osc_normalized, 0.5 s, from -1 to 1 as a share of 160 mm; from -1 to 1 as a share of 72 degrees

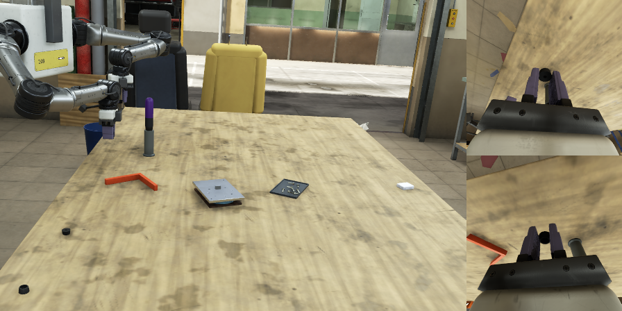R 402 -97 102, 0 0 -100, -35 94 0, 20. L 318 135 190, -1 -1 -100, 71 70 -1, 21. Base. Camera 1382 -1686 633, -28 91 -31, 95 31 6

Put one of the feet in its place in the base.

[0.000, 0.000, 0.000, 0.000, 0.000, 0.000, 1.00, 0.000, 0.000, 0.000, 0.000, 0.000, 0.000, 1.00, 0.167, 0.065, -0.025]
